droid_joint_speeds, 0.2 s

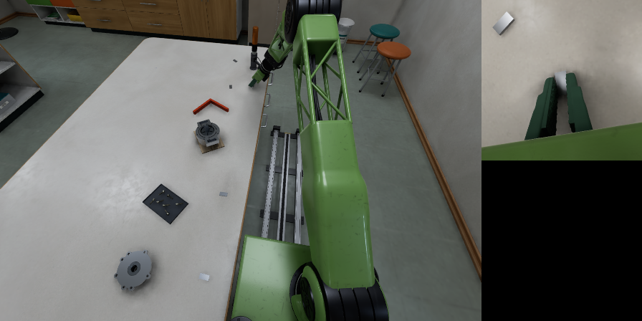R joints -12 60 75 48 39 -97, 1054 330 4, 16 51 -85, 95 -30 0, 14. Torso joints 574. Base. Head 10 55. Camera 11 207 724, 57 10 -82, 17 -98 0

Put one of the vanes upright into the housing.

[0.00, -0.06, -0.02, -0.07, 0.05, 0.09, 1.00, 0.000, 0.000, 0.000, 0.00, 0.00, 0.00]
